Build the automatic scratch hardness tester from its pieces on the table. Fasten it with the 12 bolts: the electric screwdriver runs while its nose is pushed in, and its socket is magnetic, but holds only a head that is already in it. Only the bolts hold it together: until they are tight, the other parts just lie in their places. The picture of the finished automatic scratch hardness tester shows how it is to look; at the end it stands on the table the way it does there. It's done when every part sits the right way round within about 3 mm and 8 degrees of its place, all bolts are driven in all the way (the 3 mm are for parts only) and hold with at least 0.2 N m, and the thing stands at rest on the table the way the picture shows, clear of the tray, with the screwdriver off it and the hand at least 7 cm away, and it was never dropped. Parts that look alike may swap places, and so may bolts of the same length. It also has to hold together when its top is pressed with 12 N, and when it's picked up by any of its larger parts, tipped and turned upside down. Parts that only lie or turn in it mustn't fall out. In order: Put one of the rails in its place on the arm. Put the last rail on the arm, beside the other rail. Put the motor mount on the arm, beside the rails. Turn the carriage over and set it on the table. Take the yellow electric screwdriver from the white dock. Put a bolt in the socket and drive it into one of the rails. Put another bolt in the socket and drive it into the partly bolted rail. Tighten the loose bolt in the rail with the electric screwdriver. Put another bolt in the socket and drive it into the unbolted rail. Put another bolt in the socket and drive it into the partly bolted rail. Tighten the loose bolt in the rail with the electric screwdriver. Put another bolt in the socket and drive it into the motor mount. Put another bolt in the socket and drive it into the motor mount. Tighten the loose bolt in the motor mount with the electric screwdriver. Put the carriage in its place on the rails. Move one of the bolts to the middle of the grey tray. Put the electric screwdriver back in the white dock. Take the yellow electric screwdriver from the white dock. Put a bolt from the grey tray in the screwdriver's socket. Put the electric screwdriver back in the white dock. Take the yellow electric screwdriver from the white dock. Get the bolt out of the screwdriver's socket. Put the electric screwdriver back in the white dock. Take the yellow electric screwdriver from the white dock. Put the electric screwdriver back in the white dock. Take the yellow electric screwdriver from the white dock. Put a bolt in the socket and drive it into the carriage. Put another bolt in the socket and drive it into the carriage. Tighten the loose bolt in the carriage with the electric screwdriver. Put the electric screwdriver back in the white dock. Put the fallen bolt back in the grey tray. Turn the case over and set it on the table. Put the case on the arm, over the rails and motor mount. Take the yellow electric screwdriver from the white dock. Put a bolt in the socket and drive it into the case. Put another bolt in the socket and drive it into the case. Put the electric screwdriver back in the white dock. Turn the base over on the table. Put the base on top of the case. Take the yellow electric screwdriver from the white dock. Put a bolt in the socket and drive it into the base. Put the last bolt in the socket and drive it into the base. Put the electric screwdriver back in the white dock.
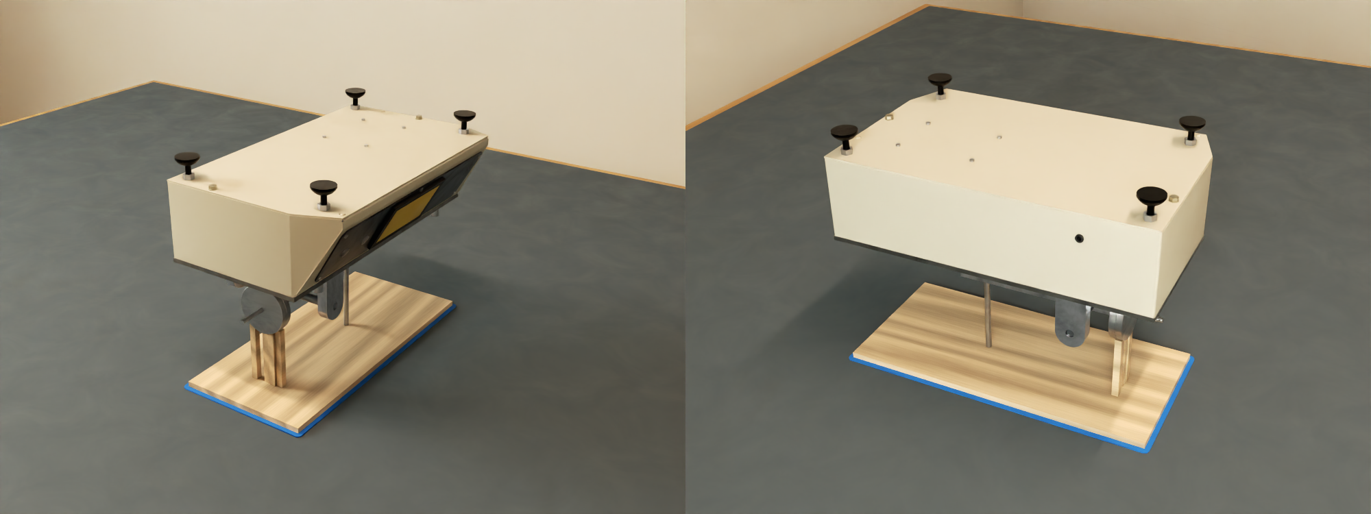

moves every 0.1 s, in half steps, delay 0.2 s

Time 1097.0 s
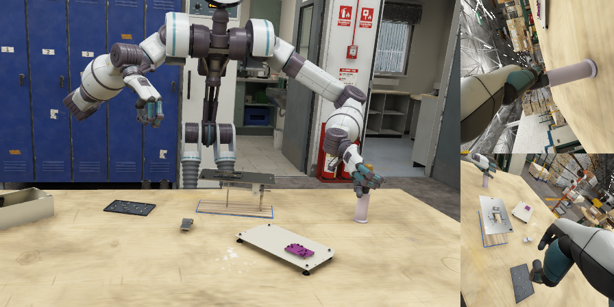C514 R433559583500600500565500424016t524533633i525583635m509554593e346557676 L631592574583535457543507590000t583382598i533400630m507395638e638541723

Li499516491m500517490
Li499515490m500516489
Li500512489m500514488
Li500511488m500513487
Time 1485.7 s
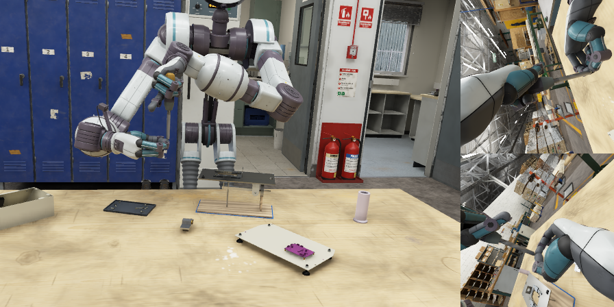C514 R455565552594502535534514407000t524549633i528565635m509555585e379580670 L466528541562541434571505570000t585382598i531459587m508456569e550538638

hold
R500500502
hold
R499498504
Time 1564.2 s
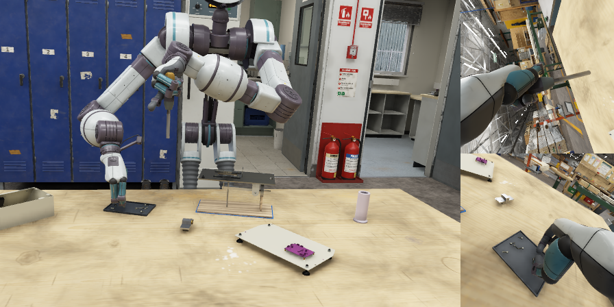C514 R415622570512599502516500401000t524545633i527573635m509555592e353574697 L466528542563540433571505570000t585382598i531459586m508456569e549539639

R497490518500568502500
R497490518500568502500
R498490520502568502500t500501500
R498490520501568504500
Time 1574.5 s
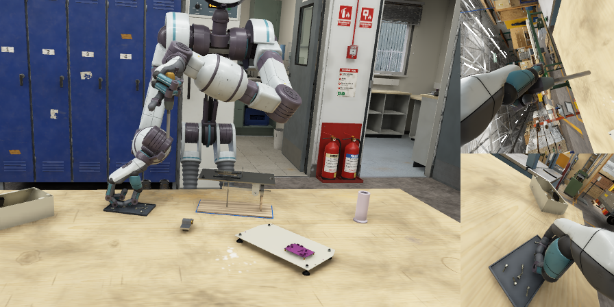C514 R415628574504599488404500471000t524550633i528567635m509554592e409601697 L466528542563540433571505570000t585382598i531459586m508456569e549540639

Rm500500496e580514518
Rm500500496
R504502503m500500497
Rm500501497
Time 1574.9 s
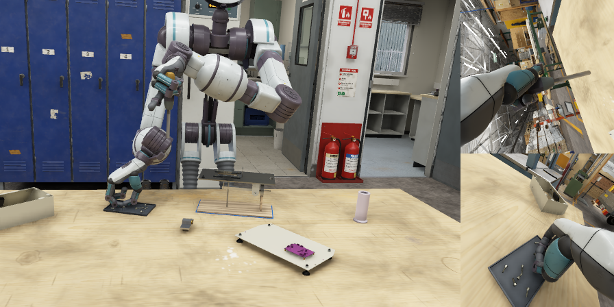C514 R414628574504599488404500470000t524550632i528566635m509554587e414602698 L465528541563540433571505570000t585382598i531459586m508456569e549539639

hold
hold
hold
hold
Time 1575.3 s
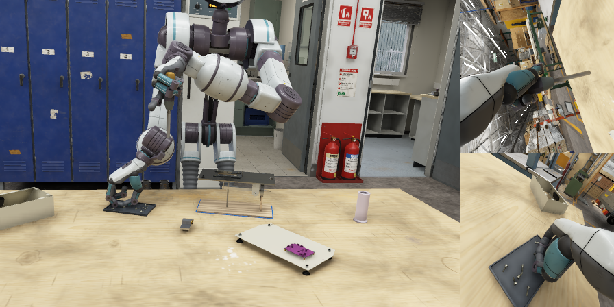C514 R415628574504599488404500471000t524550632i528566635m509554583e419602699 L466528542563540433571505570000t585382598i531459586m508456569e549539639

hold
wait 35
R500498500
R502490498500498500500e485498495 L500500500
R505478497500492500500e463494491
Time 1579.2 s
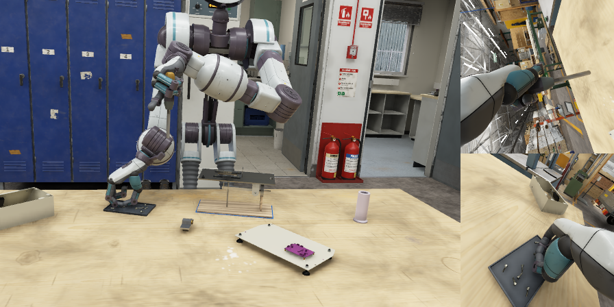C514 R415628574503599488404500471000t524550632i528566635m509554583e419602699 L466528542563540433571505570000t585382598i531459586m508456569e549539639

R509464496500480500500i501497499e445490489 L500500500
R518454491500464500500t501503499m500501498 L500500500
R527448485500450498500m500501497
R534448480500438498500e434484491 L502500500
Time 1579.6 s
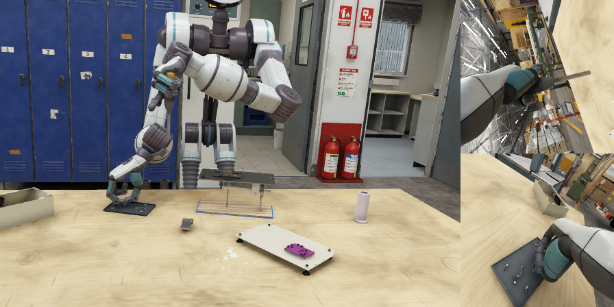C514 R416623574504599489407499464000t524550632i528566635m509554583e412601698 L466528541563540433571505570000t585382598i531459586m508456569e549540639

R533448478500432498500t500504498i500497498m500500498 L502500498
R532450480499432496500
R535448478498436491500 L500500500
R535448478494444480500
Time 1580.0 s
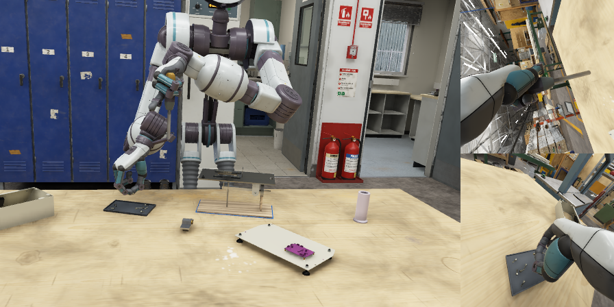C514 R423613570507599492429499429000t524550633i528566635m509555580e399598696 L466528541563540433571505570000t585382598i531459586m508456569e549540639

R532448480490454466500
R532450482489462451500e473490503
R530448479491468441500 L500498500
R529448475492472435500 L500498498
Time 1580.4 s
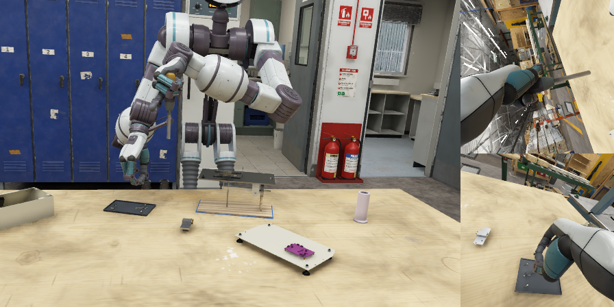C514 R431602566522597494464503407000t524550633i528566635m509555579e389594693 L466528541563540433571505570000t585382598i531459586m508456569e549540639

R530450473496474434500 L502500498
R532454472499474433500
R534456470503474433500 L502500500
R534458470505474434500e548500452 L502500498
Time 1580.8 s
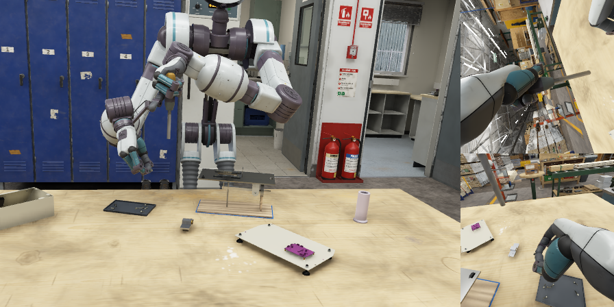C514 R439591561561579499487509401000t524550633i528566635m509555579e388593691 L466528541563540433571505570000t585382598i531459586m508456569e550540639

R534458472509476434500
R536460472512476437500
R536460474513476441500
R531464477512478447500 L500498500
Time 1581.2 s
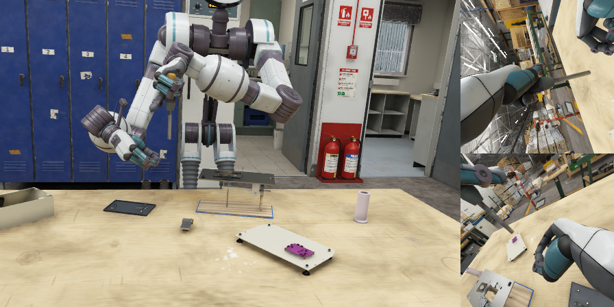C514 R448581556589543516511513401000t524550633i528566635m509555579e396592682 L467528541563540433571505570000t585382598i531459586m508456569e550540639

R526476483512484461500t501503499 L500500498
R516484489508490477500
R507492495
R502498500500500498500
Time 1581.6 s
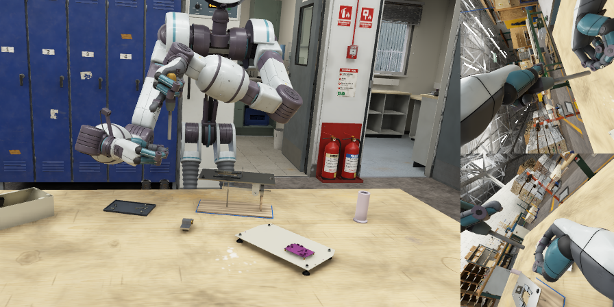C514 R455572552594506533532514406000t524550633i528566635m509555579e406590670 L467528540563540433571505570000t585382598i531459586m508456569e550540639

R500500502 L500498502
Rt501503498
hold
hold
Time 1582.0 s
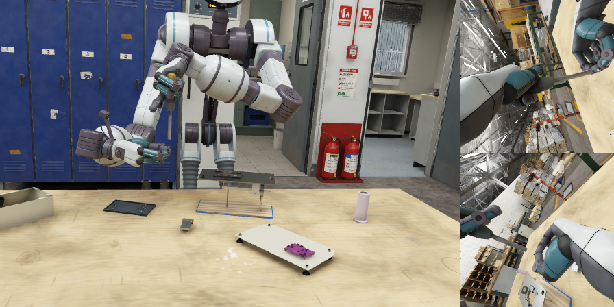C514 R456571552594502534534514407000t524551633i528566635m509555579e408589669 L467528540563540433571505570000t585382598i531459586m508456569e550540639

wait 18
Ri500497499
hold
hold
hold
hold
hold
hold
hold
hold
Rt502504498
hold
hold
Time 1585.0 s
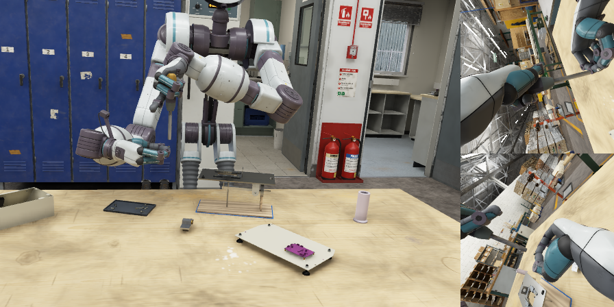C514 R456571552594502534534514407000t524550633i528565635m509555579e408589669 L467528540563540433571505570000t585382598i531459586m508456569e550540639

Rt501504498
hold
hold
hold
hold
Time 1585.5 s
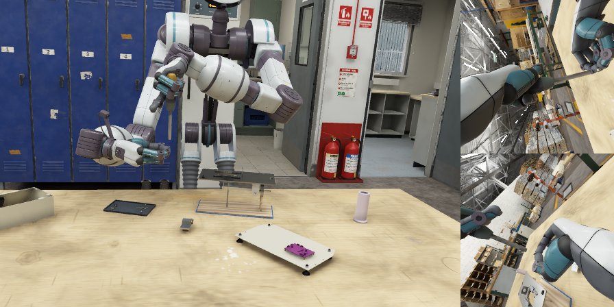C514 R456571552594502534534514407000t525550633i528566635m509555579e408589669 L467528540563540433571505570000t585382598i531459586m508456569e550540639

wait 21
Rt501506497i501496498
R500496500t501508496i501494497
R500490500
R502486500
R502484500
R500484498
R500484498
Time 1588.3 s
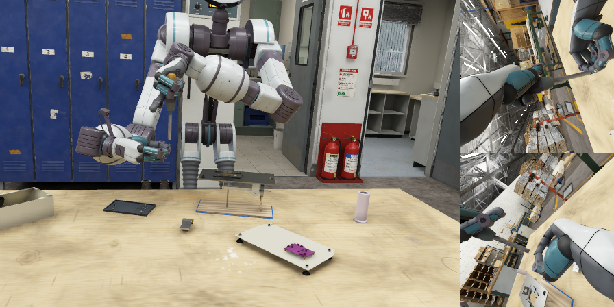C514 R456569552594502534534514407000t524551633i528565635m509555579e408589668 L467528540563540433571505570000t585382598i531459586m508456569e550540639

R500490500
R500494502
R498496502
R498494500
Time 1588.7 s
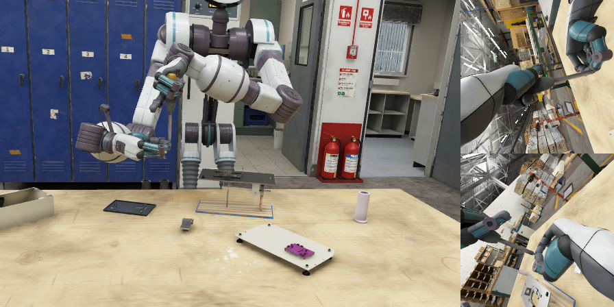C514 R456566551594502534534514407000t524551633i528565635m509555579e407589668 L467528540563540433571505570000t585382598i531459586m508456569e550540639

hold
R498498500
R498498502
R499498504
hold
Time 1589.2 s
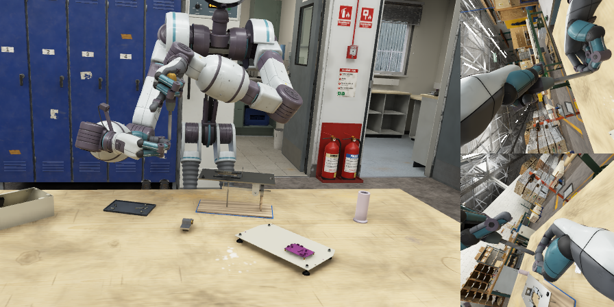C514 R456565551594502534534514407000t524551633i528565635m509555579e407589667 L467528540563540433571505570000t585382598i531459586m508456569e550540639

R501498504
R504498503t502508495
R504498501
R502498498
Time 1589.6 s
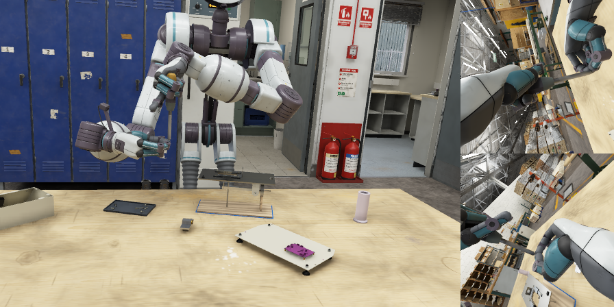C514 R455565552594502534534514407000t524551633i528565635m509555579e407589668 L467528540563541433571505570000t585382598i531459586m508456569e550540639

R503498496
R501496496
R498496498
R496498499
